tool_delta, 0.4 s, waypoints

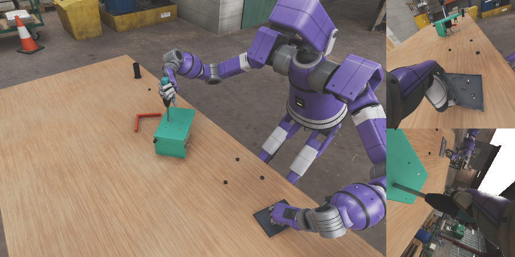R -150 576 866, -68 35 -64, 69 1 -73, 0, tips 64 96 78, 21 37 86, 4 31 78, -11 23 58. L 309 820 470, 15 96 24, 86 -1 -51, 3, tips 18 -34 106, 19 -61 108, 6 -43 74, -10 -40 66. Base. Camera 845, 0 65 76, 100 0 0

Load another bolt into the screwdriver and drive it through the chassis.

R500500500500500500500t500499501i501500491m500501491r500504493 L500500500500500500499t500500500i500500500m500500500r500500500 B500500500
